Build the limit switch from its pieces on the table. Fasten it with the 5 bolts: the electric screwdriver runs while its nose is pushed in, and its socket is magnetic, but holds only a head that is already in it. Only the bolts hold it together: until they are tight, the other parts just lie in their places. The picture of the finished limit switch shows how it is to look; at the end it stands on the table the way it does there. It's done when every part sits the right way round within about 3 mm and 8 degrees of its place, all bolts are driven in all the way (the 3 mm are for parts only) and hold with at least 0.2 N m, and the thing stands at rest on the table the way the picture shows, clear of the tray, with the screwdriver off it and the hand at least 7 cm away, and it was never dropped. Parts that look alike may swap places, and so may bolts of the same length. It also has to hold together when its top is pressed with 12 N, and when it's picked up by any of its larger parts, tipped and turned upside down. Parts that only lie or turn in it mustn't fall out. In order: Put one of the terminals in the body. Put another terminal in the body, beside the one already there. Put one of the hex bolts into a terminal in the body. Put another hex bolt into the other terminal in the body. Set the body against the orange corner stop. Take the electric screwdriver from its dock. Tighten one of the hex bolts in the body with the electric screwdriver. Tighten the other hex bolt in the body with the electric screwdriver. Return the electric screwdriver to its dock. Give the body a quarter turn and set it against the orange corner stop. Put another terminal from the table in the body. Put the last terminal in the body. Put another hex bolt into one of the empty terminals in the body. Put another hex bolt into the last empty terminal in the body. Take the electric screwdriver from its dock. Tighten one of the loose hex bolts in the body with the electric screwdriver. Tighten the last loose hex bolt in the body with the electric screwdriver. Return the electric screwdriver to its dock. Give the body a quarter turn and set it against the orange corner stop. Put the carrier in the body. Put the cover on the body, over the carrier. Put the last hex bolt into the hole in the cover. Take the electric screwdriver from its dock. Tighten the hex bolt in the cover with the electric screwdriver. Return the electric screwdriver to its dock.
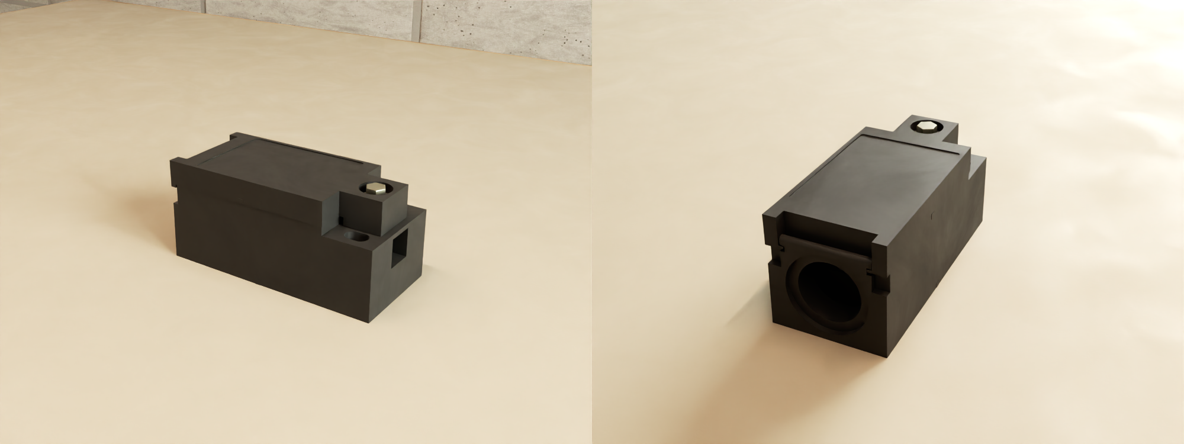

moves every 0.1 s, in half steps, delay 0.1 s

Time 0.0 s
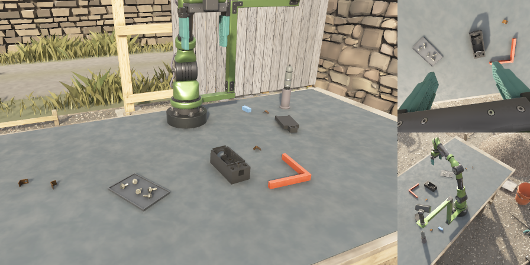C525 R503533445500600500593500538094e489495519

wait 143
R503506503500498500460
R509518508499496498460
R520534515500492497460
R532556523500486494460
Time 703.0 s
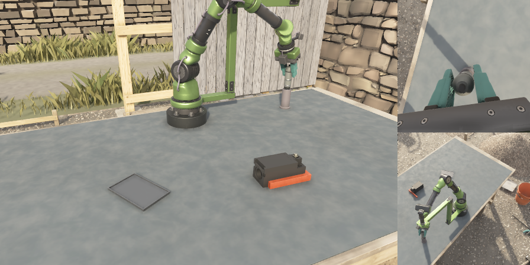C525 R600586580530590532574500432030e521503526

hold
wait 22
R500494500
R498476501
R498452501
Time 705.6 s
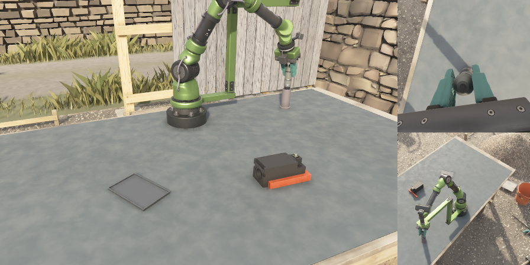C525 R600585580530590532573500432030e521503526

R502426499e476488502
R503410497
R502406499
R499412493500502500500
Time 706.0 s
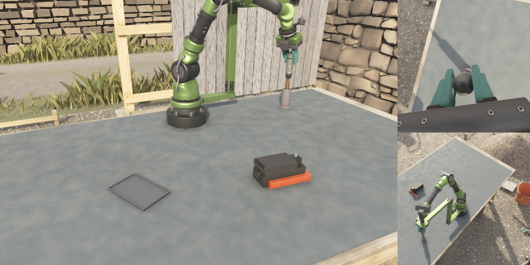C525 R600569580530590532573500432030e516500527

R492426465500506500500
R486444433500508500500
R482466410498510501500
R478482399500512503500
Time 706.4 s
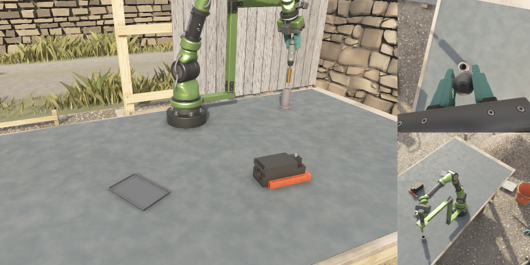C525 R598555570531590531570500429030e507496529

R478490390500514503500
R480492389498516501500
R475496390498518501500
R472498393498518501500
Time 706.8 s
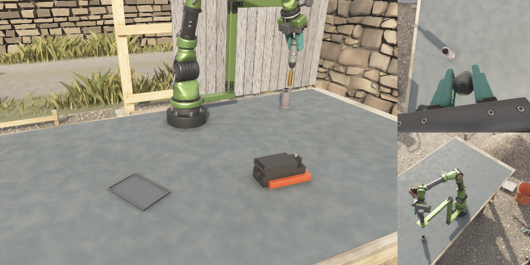C525 R593552547533590527562500422030e497494532

R474500391498518501500
R475500393498518501500
R475500393498520501500
R475500396498520501500
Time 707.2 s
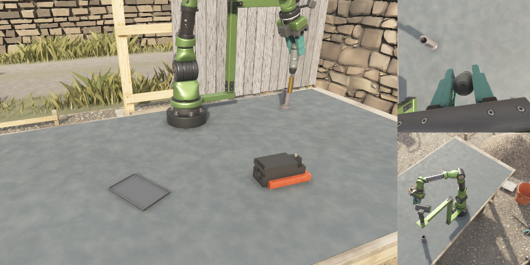C525 R587552523536591522551500414030e493493535

R475502396498520501500
R475502396500520500500e496504467
R475504396500520500500
R474504394499520498500
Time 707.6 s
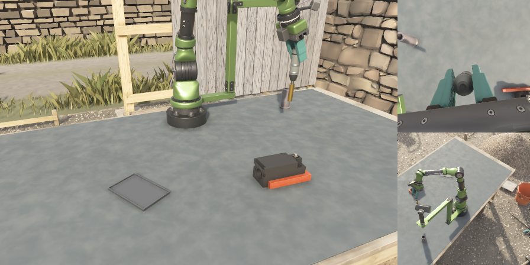C525 R582553500538591516537501407030e493493530

R474506394499518498500
R475506393499518498500
R477506394500518500500
R477508394502518499500
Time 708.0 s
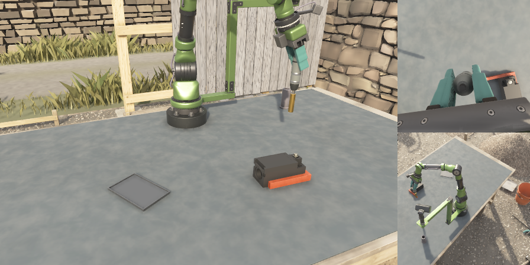C525 R577554477541591510524500403030e492495521

R475510396500516497500
R475514396499516498500
R475520398499514498500e495528439
R477526407500512497500
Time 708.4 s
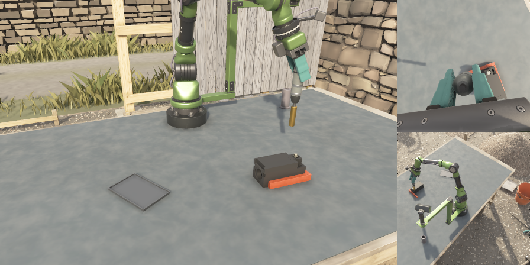C525 R571557455542590505512500401030e492500508

R478528421500510497500
R485532442499506498500
R493532467500504500500
R500528487
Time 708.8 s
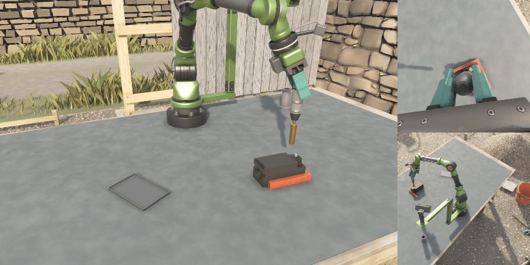C525 R567564439544590503506500400030e492506497

R502516499
R500504500
hold
hold
hold
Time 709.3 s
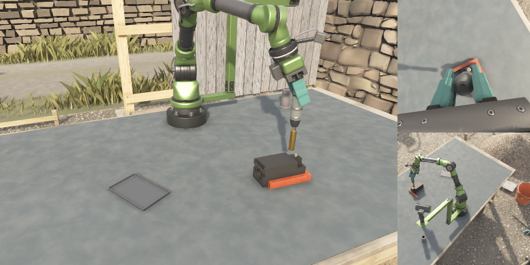C525 R567567438544590503505501400030e492507496

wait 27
R510502502494500500500
R521506506490500501500
R521508509490500501500
R509510508492502499500
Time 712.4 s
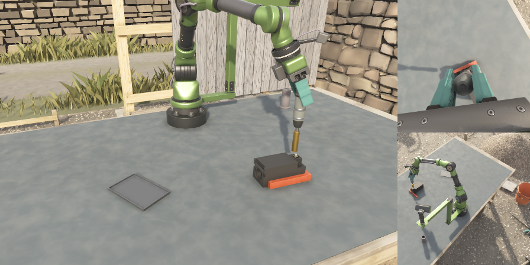C525 R570568439544590499505496400030e493507497

R501506504494502500500
hold
R500498500
hold
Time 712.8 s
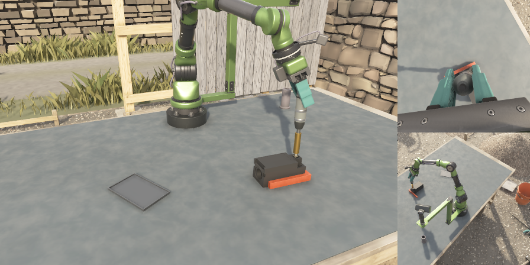C525 R571569440544590495505493400030e493505499

hold
R500500500500498500500
R500502500500496500500
R500504500
R498504501
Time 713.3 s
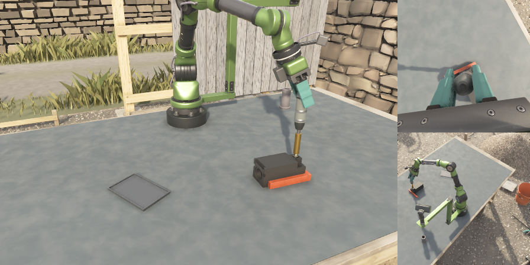C525 R571570440544590496506493400030e493506498

R498504501
R498504501
R500506500
R500508500
R498510501
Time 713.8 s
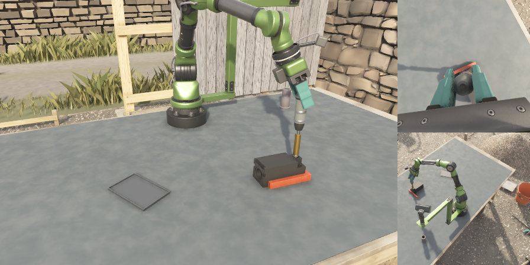C525 R571571440544590496506492400030e493506498

R498512501
R500512500
hold
R500510500
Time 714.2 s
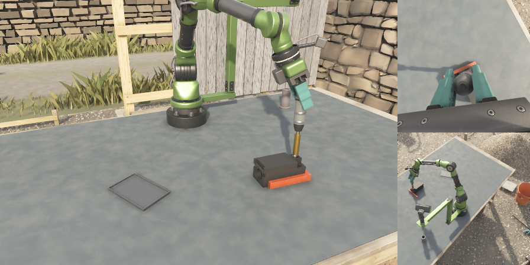C525 R571571441544590496506492400030e493506498

hold
hold
hold
hold
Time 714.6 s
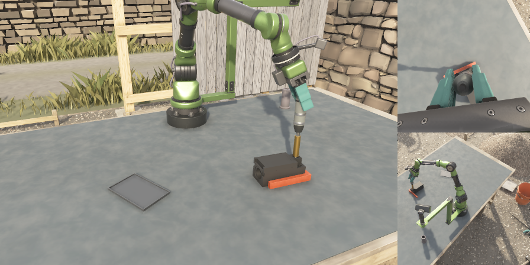C525 R571572440544590496506492401030e493506498

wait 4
R500504500
R500504497504498502500
R500504494
R500504494506500500500
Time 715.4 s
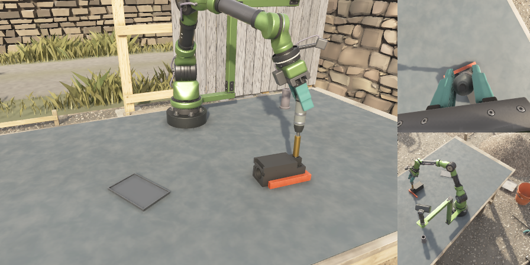C525 R571572440544590497507493400030e493506498

R498504494
R499504493504500499500
R499504493506498500500
R500504494
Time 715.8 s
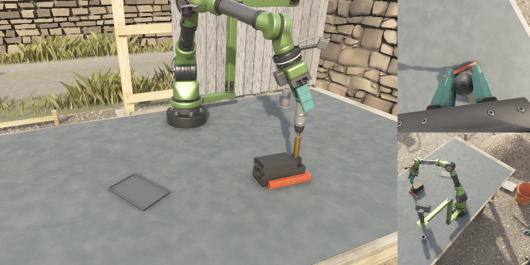C525 R571572439544590499507496400030e494508496

R500504494503500500500
R500502494503500500500
R502504496503498500500
hold
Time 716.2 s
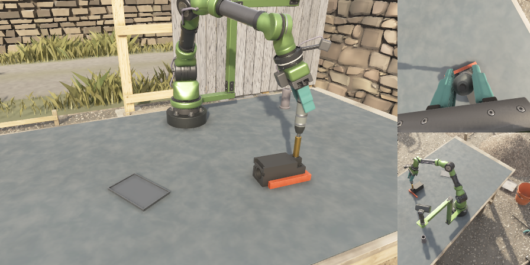C525 R571572438544590502508499400030e494509493

R500506500
R500508500
hold
R502508499
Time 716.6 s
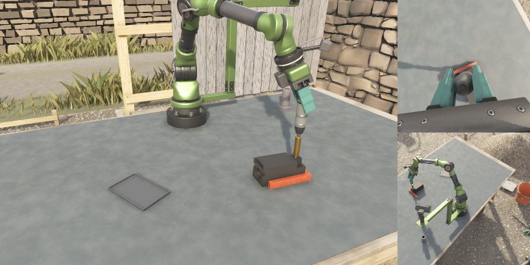C525 R571572437544590503508500400030e494510493

R502510499
hold
R502510499
R502512499
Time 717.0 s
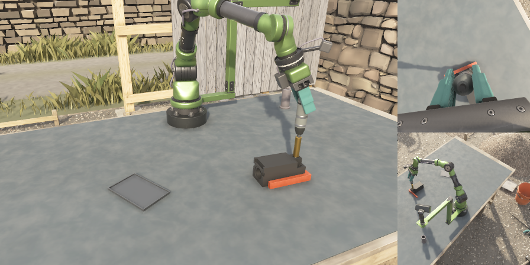C525 R571572437543590504508500400030e495510493

hold
R503512500
hold
R502512499
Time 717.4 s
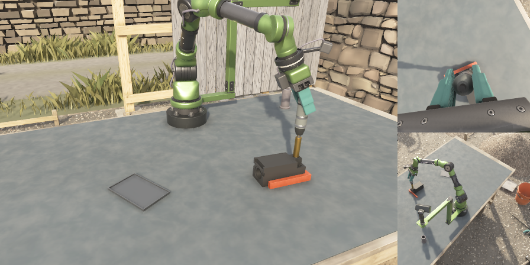C525 R571573437543590504508500400030e495510492

R502514499
R503514497497500497500
R504514499
R504514499
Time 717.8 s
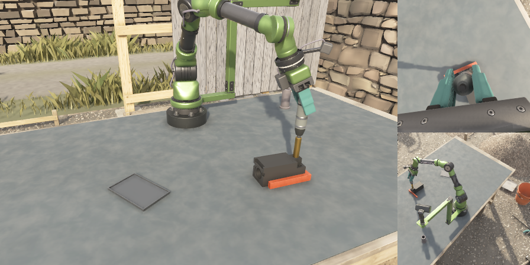C525 R571573437543590504508500400030e495510492

hold
R504512499499500496500
hold
hold
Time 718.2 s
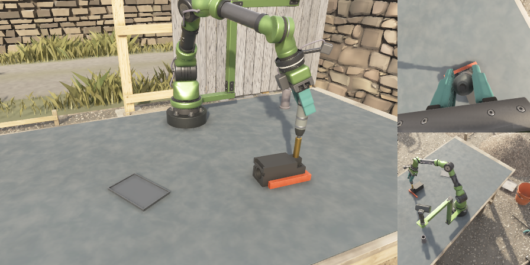C525 R571574437543590503508500400030e495510492

hold
hold
hold
hold
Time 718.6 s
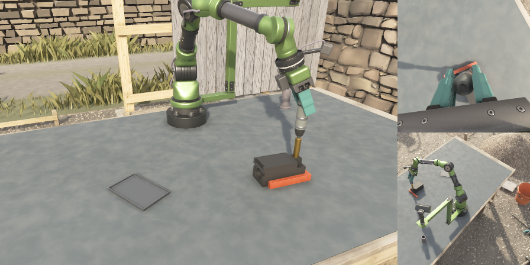C525 R571574437543590503508500400030e495510492

hold
hold
hold
hold
